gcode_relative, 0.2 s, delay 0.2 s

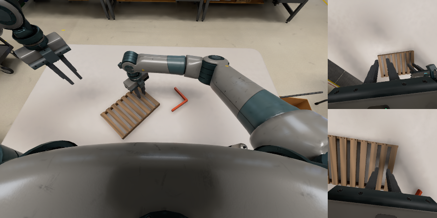R 506 154 71, 0 0 -100, 75 -66 0, 28. L 443 400 293, 0 0 -100, 75 -66 0, 28. Base. Camera 116 5 709, 42 1 -91, 2 -100 0

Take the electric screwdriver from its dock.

T1 G91 G1 X5.5 Y-44.9 Z3.2 A0.1 B0.1 C4.6 S28.3
T2 G91 G1 X3.0 Y-39.8 Z0.8 A-0.1 B0.0 C3.0 S66.9
